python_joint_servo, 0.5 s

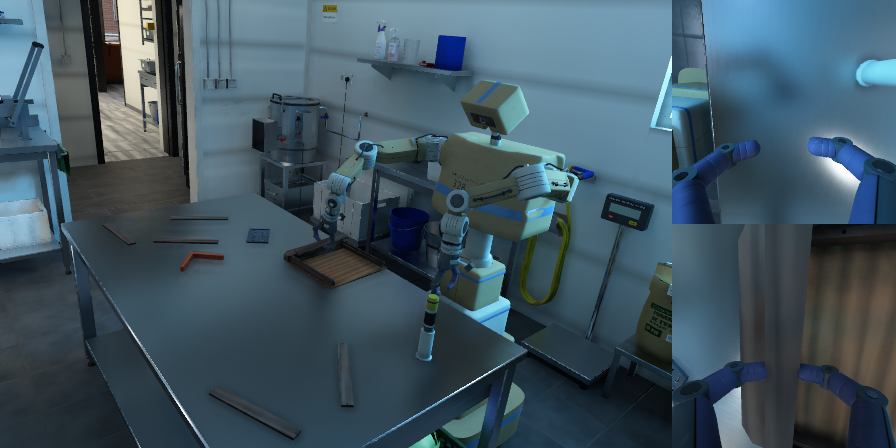R joints 87 29 -115 59 -75 -4 27, 460 -428 54, -2 -31 -95, -10 95 -31, 26, tips 0 -23 130, 0 19 130. L joints 107 15 -125 86 -60 18 -11, 439 195 132, 0 0 -100, 99 14 0, 44, tips 0 31 130, 0 -30 130. Torso joints 504. Base. Camera 1594 1057 894, -58 -72 -37, -79 61 7
right.servo_j([1.522, 0.503, -2.014, 1.030, -1.310, -0.075, 0.474])
right.gripper.move(0.026)
right.move_thumb(0.000, -0.023, 0.130)
right.move_index(0.000, 0.019, 0.130)
left.servo_j([1.875, 0.262, -2.182, 1.505, -1.047, 0.308, -0.193])
left.gripper.move(0.044)
left.move_thumb(0.000, 0.031, 0.130)
left.move_index(0.000, -0.030, 0.130)
torso.move(0.504)
base.move(0.000, 0.000, 0.000)

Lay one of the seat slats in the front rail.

right.servo_j([1.500, 0.493, -2.015, 1.007, -1.292, -0.084, 0.488])
right.gripper.move(0.011)
right.move_thumb(0.000, -0.014, 0.126)
right.move_index(0.000, 0.005, 0.124)
left.gripper.move(0.045)
